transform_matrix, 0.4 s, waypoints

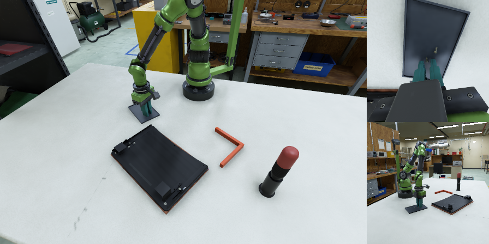R 40 -304 15, 0 0 -100, -50 86 0, 13. Camera 678 -441 542, -65 33 -69, 47 88 -2
matrix: -0.864 -0.503 0.000 0.040 -0.503 0.864 0.000 -0.304 0.000 0.000 -1.000 0.015; gripper: 0.013

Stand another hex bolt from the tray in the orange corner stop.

matrix: -0.864 -0.503 0.000 0.040 -0.503 0.864 0.000 -0.304 0.000 0.000 -1.000 0.014; gripper: 0.007
